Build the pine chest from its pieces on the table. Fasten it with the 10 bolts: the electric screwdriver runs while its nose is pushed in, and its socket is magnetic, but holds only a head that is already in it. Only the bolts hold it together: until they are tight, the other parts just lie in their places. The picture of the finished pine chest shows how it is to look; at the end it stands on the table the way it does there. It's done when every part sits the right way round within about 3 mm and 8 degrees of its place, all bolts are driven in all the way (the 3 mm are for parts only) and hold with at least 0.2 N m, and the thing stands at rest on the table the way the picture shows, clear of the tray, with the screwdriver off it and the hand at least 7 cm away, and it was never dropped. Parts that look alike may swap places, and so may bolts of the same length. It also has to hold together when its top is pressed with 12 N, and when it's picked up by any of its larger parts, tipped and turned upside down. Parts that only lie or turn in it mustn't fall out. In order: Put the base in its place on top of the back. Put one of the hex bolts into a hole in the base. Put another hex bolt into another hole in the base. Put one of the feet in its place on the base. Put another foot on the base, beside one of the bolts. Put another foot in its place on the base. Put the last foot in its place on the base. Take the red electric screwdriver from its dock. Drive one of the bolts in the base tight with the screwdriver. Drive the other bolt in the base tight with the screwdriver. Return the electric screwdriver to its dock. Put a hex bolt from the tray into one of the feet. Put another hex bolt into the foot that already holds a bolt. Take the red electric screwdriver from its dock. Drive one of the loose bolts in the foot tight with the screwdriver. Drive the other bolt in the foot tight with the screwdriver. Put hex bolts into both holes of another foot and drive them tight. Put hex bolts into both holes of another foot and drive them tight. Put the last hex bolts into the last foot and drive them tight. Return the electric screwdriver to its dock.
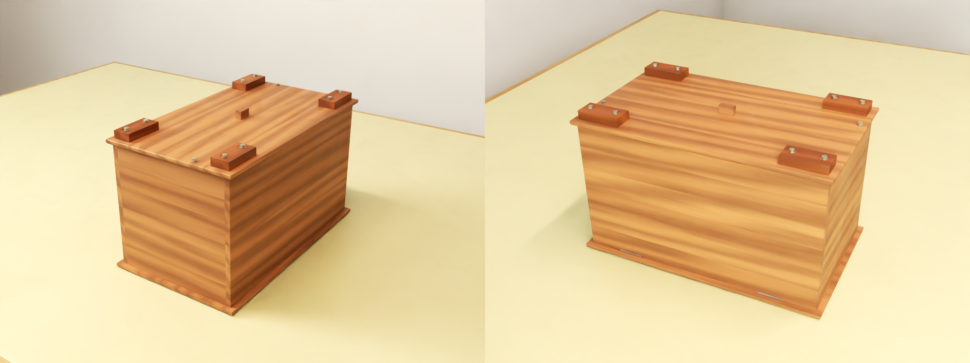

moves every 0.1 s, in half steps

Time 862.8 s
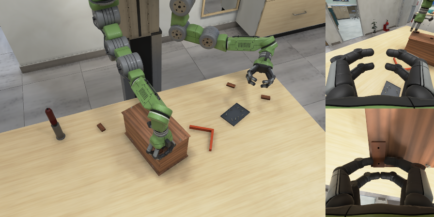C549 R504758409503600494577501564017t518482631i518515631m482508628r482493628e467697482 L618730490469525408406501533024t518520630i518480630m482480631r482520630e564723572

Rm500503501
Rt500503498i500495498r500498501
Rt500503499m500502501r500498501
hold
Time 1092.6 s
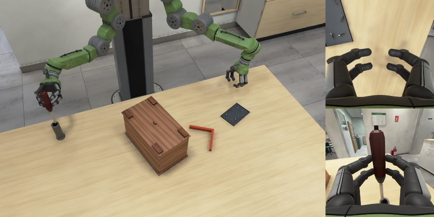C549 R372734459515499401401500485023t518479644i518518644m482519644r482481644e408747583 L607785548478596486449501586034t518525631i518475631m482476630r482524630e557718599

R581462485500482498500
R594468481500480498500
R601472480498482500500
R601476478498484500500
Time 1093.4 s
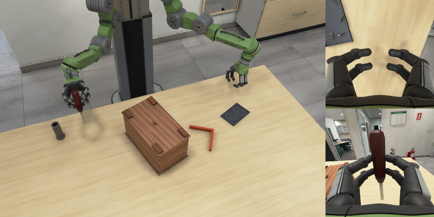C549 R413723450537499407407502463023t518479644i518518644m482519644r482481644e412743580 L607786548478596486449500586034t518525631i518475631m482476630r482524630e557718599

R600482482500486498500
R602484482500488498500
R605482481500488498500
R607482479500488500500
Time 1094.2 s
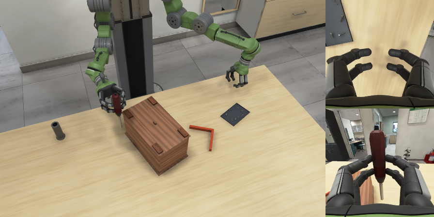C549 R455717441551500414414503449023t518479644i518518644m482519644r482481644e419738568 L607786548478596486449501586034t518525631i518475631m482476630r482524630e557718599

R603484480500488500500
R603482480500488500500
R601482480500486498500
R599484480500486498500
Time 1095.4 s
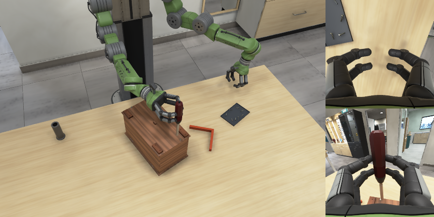C549 R520712426577500436436506424023t518479644i518518644m482519644r482481644e442723538 L607786547478596486449501586034t518525631i518475631m482476630r482524630e557718599

R516500499
hold
R496496501
hold
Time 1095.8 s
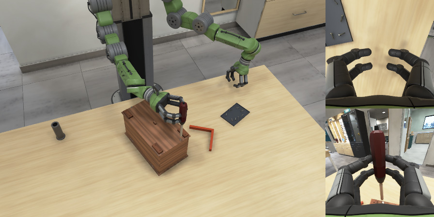C549 R523712426578500437437506422023t518479644i518518644m482519644r482481644e443722536 L607786548478596486449501586034t518525631i518475631m482476630r482524630e557718599

hold
R496498501
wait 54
Rm500470486
R495504503500500498500
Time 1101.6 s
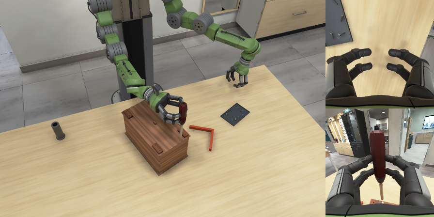C549 R523712426578500437437506422023t518479644i518518644m482519644r482481644e443722536 L607786548478596486449501586034t518525631i518475631m482476630r482524630e557718599

R495512505
R495516505498500498500
R495514503
R496516501
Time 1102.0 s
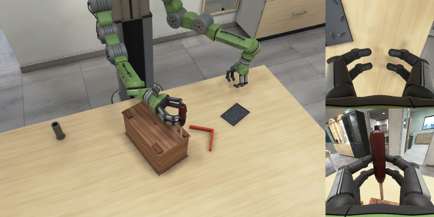C549 R522716426578499437437506422023t518479644i518518644m482519644r482481644e443725537 L607786548478596486449501586034t518525631i518475631m482476630r482524630e557718599

R496514501
R497508504
R497500504
hold
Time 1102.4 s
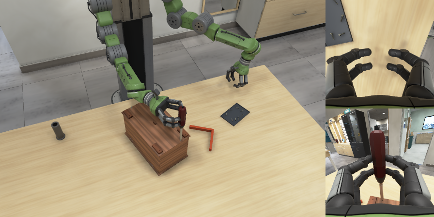C549 R522718426578498437437506422023t518479644i518518644m482519644r482481644e443726537 L607786548478596486449501586034t518525631i518475631m482476630r482524630e557718599

hold
hold
hold
hold
hold
hold
hold
hold
hold
hold
hold
hold
hold
hold
hold
hold
hold
hold
hold
hold
hold
hold
hold
hold
hold
hold
hold
hold
hold
hold
hold
hold
R496498501
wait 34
R495498503
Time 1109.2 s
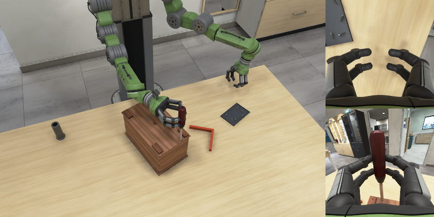C549 R522719426578498437437506422023t518479644i518518644m482519644r482481644e443726537 L607786548478596486449501586034t518525631i518475631m482476630r482524630e557718599

R495500503
hold
hold
R498498502
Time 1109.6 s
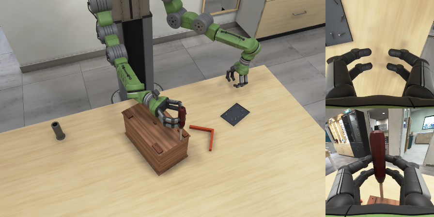C549 R522719426578498437437506422023t518479644i518518644m482519644r482481644e443726537 L607786548478596486449501586034t518525631i518475631m482476630r482524630e557718599

hold
R496498501
hold
hold
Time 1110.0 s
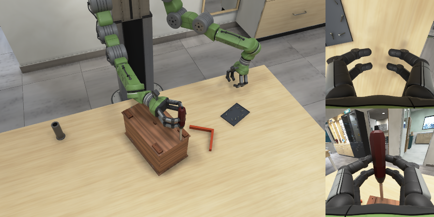C549 R522719426578498437437506422023t518479644i518518644m482519644r482481644e443726537 L607786548478596486449501586034t518525631i518475631m482476630r482524630e557718599

hold
hold
R497498504e503512496
hold
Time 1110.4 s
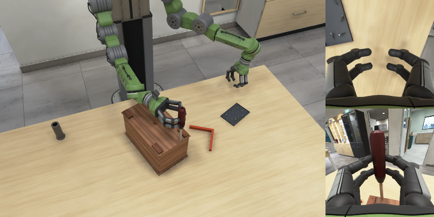C549 R522720426578498437437506422023t518479644i518518644m482519644r482481644e443727537 L607786548478596486449501586034t518525631i518475631m482476630r482524630e557718599

hold
hold
R498496502500500500500
hold
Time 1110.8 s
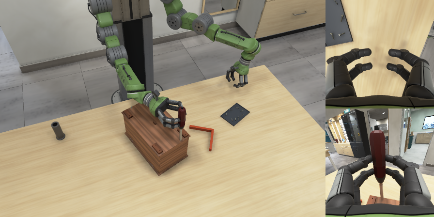C549 R522720426578499437437506422023t518479644i518518644m482519644r482481644e443728536 L607786548478596486449501586034t518525631i518475631m482476630r482524630e557719600

hold
hold
R495496503
hold
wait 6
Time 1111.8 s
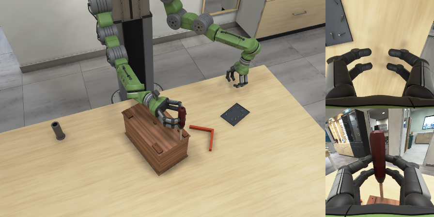C549 R522719426578499437437506422023t518479644i518518644m482519644r482481644e443728536 L607786548478596486449501586034t518525631i518475631m482476630r482524630e557719600

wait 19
Rm500470485
hold
R497500504
R497506504
R498510502
R496514501
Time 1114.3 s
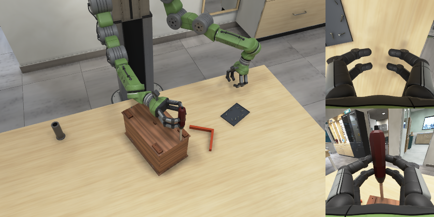C549 R522720426578498437437506422023t518479644i518518644m482519644r482481644e443728536 L607786548478596486449501586034t518525631i518475631m482476630r482524630e557718599

R496516501
hold
R498514500
R498514502
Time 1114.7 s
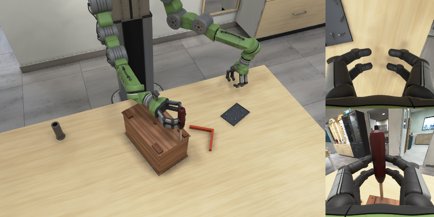C549 R522720426578498437437506422023t519479644i518518644m482519644r482481644e443729536 L607786548478596486449501586034t518525631i518475631m482476630r482524630e557719599

R498516502
hold
R498516502
hold
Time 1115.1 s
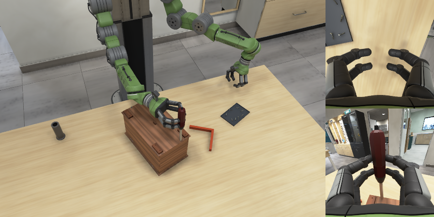C549 R522721426578498437437506422023t519479644i518518644m482519644r482481644e443729536 L607786548478596486449501586034t518525631i518475631m482476630r482524630e557719599

R498516502
R498516502
R498518502
hold
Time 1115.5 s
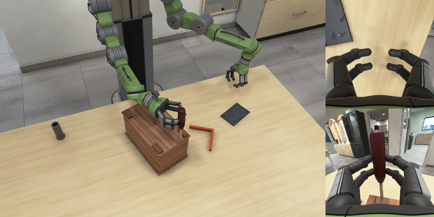C549 R522721426578497437437506422023t519479644i518518644m482519644r482481644e443729536 L607786548478596486449501586034t518525631i518475631m482476630r482524630e557719599

hold
hold
R498518500
hold
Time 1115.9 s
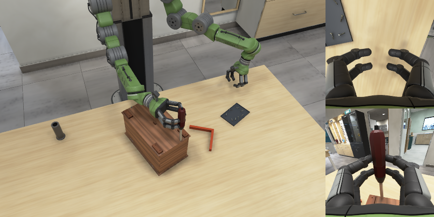C549 R522721426578497437437506422023t519479644i518518644m482519644r482481644e443729536 L607786548478596486449501586034t518525631i518475631m482476630r482524630e557719599

R498520502
hold
hold
hold
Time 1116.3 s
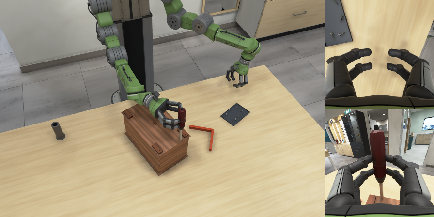C549 R522721426578497437437506422023t519479644i518518644m482519644r482481644e443729536 L607785548478596486449501586034t518525631i518475631m482476630r482524630e557719599

hold
hold
R496520501
hold
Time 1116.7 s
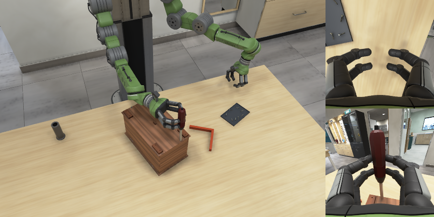C549 R522721426578497437437506422023t519479644i518518644m482519644r482481644e443730536 L607785548478596486449501586034t518525631i518475631m482476630r482524630e557719599

hold
hold
R498520500
hold
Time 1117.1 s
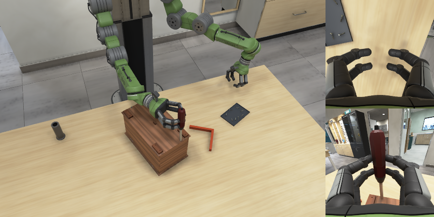C549 R522722426578497437437506422023t519479644i518518644m482519644r482481644e443730536 L607785548478596486449501586034t518525631i518475631m482476630r482524630e557719599

R498520502
hold
hold
hold
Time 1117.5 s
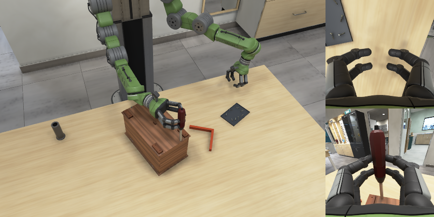C549 R522722426578497437437506422023t519479644i518518644m482519644r482481644e443730536 L607785548478596486449501586034t518525631i518475631m482476630r482524630e557719599

hold
R498520502
hold
R498520502
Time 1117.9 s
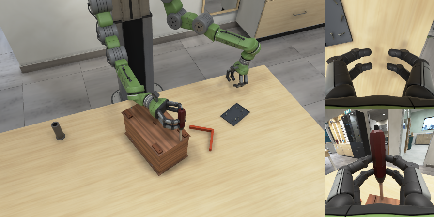C549 R522722426578497437437506422023t519479644i518518644m482519644r482481644e443730536 L607785548478596486449501586034t518525631i518475631m482476630r482524630e557718599

hold
R498522500
hold
hold
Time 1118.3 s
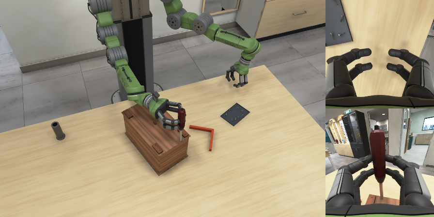C549 R522722426578497437437506422023t519479644i518518644m482519644r482481644e443730536 L607785548478596486449501586034t518525631i518475631m482476630r482524630e557719599

R498520502
hold
hold
hold
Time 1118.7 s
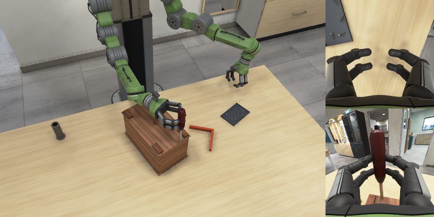C549 R522722426578497437437506422023t519479644i518518644m482519644r482481644e443730536 L607785548478596486449501586034t518525631i518475631m482476630r482524630e557719599

hold
hold
R496520501
hold
